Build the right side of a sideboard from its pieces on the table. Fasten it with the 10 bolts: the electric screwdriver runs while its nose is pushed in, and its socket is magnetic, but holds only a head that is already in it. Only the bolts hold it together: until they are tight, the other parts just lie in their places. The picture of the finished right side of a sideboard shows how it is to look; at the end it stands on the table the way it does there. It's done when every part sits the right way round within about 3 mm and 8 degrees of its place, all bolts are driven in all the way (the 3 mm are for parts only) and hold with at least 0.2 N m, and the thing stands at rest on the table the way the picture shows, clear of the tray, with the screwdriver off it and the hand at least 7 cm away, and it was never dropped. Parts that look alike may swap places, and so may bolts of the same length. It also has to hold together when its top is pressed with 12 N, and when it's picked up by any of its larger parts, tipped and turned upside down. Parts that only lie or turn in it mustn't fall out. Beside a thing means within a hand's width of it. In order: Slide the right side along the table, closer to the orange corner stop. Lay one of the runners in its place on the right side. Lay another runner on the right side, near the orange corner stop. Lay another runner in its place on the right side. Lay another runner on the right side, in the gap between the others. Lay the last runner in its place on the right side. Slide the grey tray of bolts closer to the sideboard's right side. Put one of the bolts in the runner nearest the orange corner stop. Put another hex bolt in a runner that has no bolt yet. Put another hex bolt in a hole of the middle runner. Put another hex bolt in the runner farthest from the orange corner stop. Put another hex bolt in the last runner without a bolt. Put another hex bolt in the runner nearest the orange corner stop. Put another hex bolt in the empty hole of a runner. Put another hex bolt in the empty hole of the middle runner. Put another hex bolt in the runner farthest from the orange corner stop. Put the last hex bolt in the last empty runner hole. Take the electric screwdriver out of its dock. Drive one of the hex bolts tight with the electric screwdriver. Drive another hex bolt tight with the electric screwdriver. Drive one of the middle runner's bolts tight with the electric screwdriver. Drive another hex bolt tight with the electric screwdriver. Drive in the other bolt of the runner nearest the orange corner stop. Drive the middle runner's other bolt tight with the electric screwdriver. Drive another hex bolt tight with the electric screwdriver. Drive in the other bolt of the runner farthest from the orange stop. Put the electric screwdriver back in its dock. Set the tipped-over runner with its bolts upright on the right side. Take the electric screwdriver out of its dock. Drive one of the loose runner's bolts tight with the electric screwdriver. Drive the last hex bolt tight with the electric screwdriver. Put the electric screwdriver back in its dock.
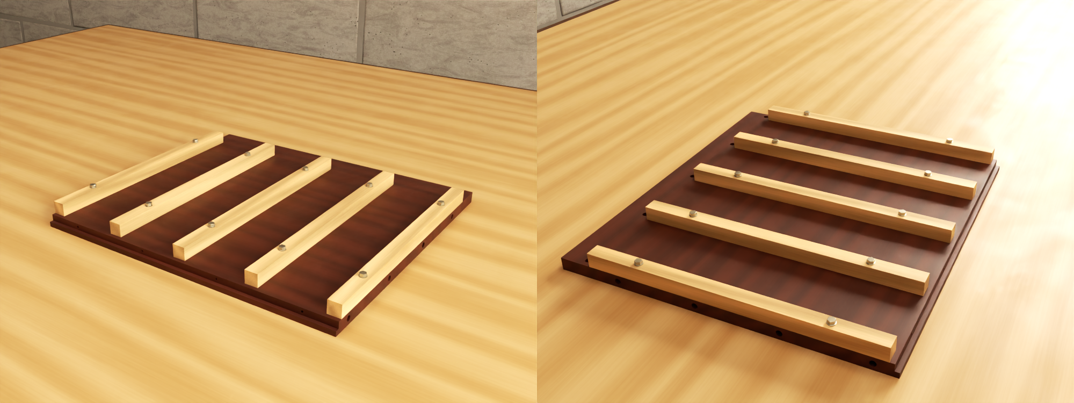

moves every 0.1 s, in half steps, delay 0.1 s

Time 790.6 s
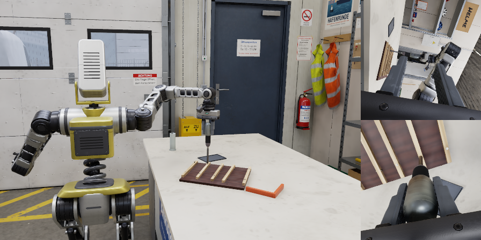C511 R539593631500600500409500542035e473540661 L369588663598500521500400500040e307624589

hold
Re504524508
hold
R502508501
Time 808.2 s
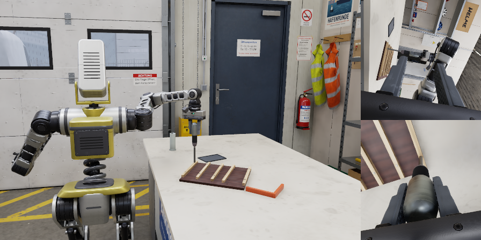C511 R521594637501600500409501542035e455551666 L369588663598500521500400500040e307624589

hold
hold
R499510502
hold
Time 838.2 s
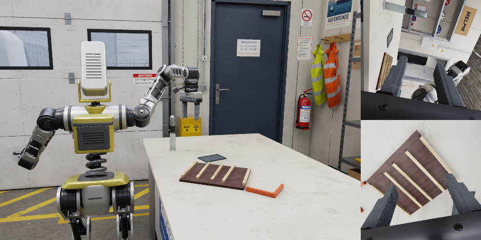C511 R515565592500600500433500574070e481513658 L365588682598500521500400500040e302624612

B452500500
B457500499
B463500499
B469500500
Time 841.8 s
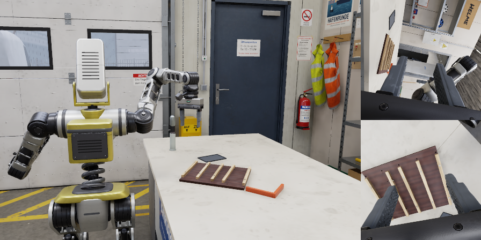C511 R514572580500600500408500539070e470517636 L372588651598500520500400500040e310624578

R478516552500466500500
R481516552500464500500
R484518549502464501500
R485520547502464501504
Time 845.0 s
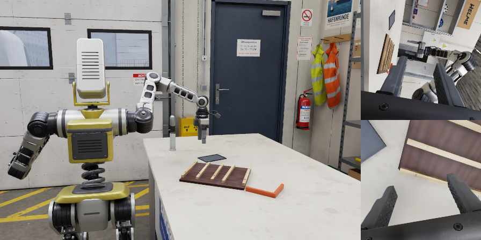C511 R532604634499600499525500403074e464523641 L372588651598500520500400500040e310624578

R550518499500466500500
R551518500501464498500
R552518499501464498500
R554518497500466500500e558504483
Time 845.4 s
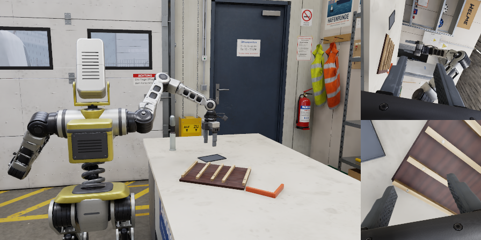C511 R543608633500600500551500414074e476524640 L372588651598500520500400500040e310624578

R556518494500466500500
R558518493501464498500
R559520494501464498500
R559518494500466500500
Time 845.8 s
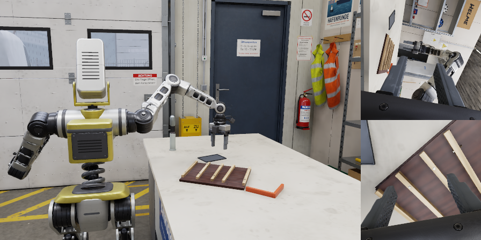C511 R556612632500600500572500431074e489525636 L372588651598500520500400500040e310624578

R558516493500466500500
R556516491501466498500
R552516493501468498500
R543514494498474499500
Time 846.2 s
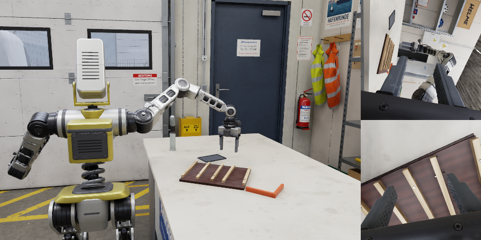C511 R568616630500600500588500452074e502530631 L372588651598500520500400500040e310624578

R531510497498482499500
R520506498501490498500
hold
hold
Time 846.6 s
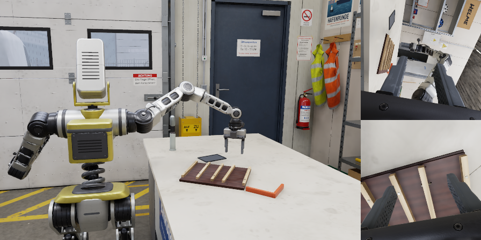C511 R575618630500600500593500463074e508535628 L372588651598500520500400500040e310624578

R500498500500500500500
hold
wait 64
R498502499
R498506493
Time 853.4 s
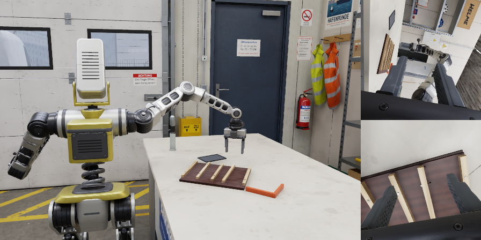C511 R575618630500600500593500463074e508534627 L372588651598500520500400500040e310624578

R494512485
R490520471
R485528462500500500485
R482536452
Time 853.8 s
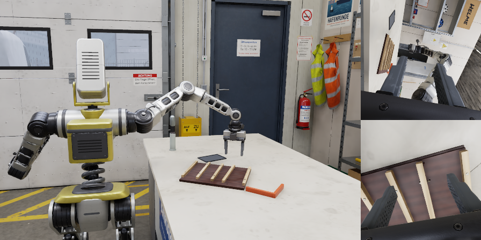C511 R573620626500600500593500463074e508534627 L372588651598500520500400500040e310624578

R480540445500498500486
R481542451
R486542460500500500489
R490538474
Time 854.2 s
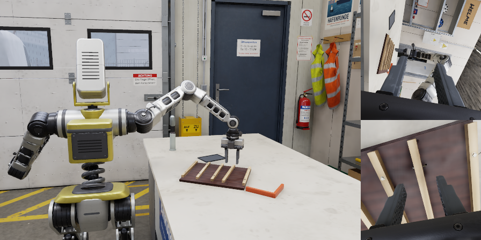C511 R569628616500600500593500464045e510533624 L372588651598500520500400500040e310624578

R494532485
R496522492
R498514496
hold
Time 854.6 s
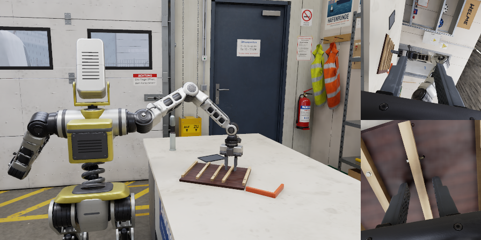C511 R567636611500600500593500464034e513535622 L372588651598500520500400500040e310624578

hold
R500500500500500500466
hold
hold
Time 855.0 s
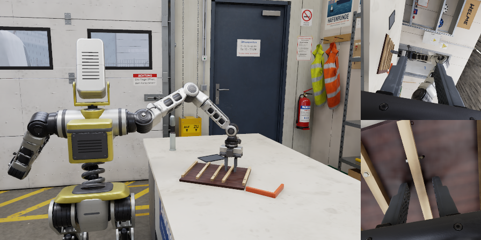C511 R567637611500600500593500464023e513536622 L372588651598500520500400500040e310624578

hold
hold
hold
hold
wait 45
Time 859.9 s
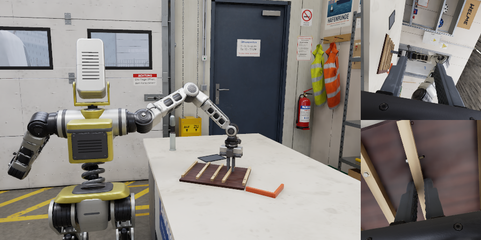C511 R567637611500600500593500464012e513536622 L372588651598500520500400500040e310624578

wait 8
R500494500 L507498501
R500488500 L518496500
R500478500 L537492502
R500468500 L554486503
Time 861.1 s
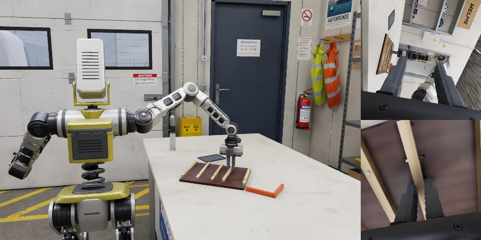C511 R567636611500600500593500464012e513535622 L374587651598500520500400500040e310624579

R497458500 L570482503
R494450498500496500500 L581482504
R483446496499490502500 L589482505e538506539
R468444492499486502500 L591486505
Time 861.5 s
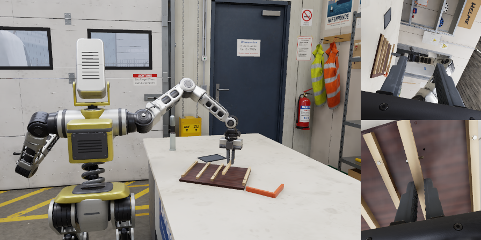C511 R566625610500600500594500466012e509530623 L392583652598500520500400500040e315625585

R452440489500478500500 L591492505
R442438486500472500500 L591496505
R436438484499468502500 L591502505
R431440483499466502500 L591508505
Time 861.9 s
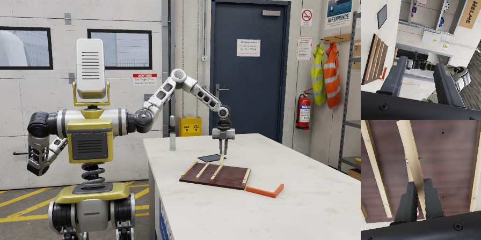C511 R555612608501600500599499484012e498518623 L412582653598500520500400500040e325625594

R429440486499466502500 L590512503
R429440489499466502500 L589516505e563506515
R432444491499464502500 L587522507
R435446494499464502500 L589528505
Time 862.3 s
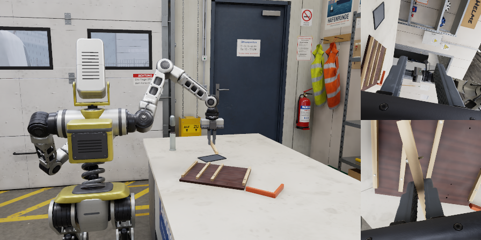C511 R540598605501600500599499510012e482506619 L433584654598500520500400500040e337626599

R437450498499464502500 L589532505
R438454501499464502500e421482483 L586534505
R441458506500464500500e422496498 L577532506
R444464511500464500500 L566530505
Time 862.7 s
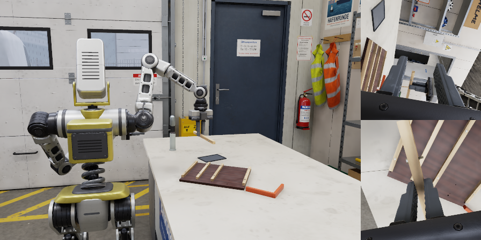C511 R526588605501600500593499537012e464499614 L452591654598500520500400500040e351627600

R448470517499464502500 L550524502
R451474519500464503500 L534518502
R453480523500464503500 L519510502
R456484529500464500500
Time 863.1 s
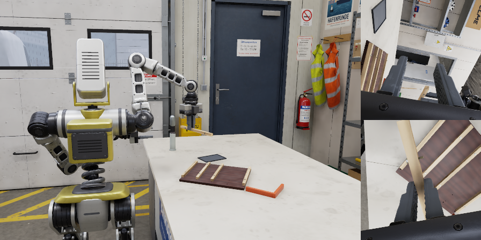C511 R515582608501600500581500559012e449499611 L461595655598500520500400500040e359626600

R461490533500464500500 L500502500
R464496538500466500500
R468502546500466500500
R470506550502464501500
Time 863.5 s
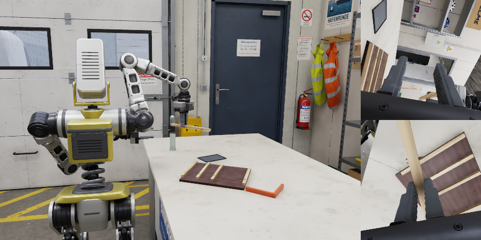C511 R505579617501600500559500581012e439499608 L462596655598500520500400500040e359626600

R474510554502464501500
R477514556500464500500
R479520560500464500500
R482524563502466501500e514500509
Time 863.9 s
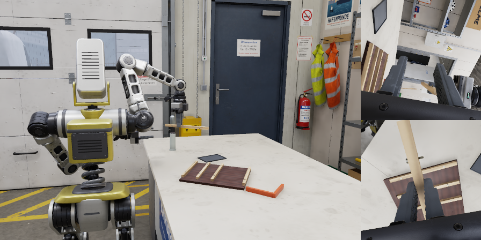C511 R500582629501600499534500594012e436501608 L462596655598500520500400500040e359626600

R484528567502466501500
R487528570500464500500
R488532572500464500500
R489536574503466500500
